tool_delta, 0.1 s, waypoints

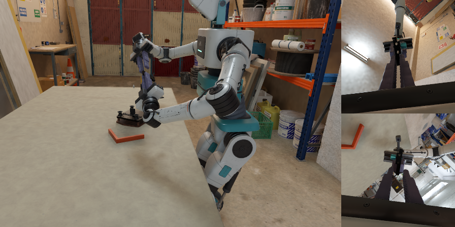R -117 187 1185, 18 46 -87, 66 -72 -24, 24. L -104 214 1134, -19 -45 87, -66 72 23, 9. Base. Camera 491, 1 32 95, 100 -4 0

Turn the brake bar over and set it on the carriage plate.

R501501518500501501499 L500500499499501500492 B500500500
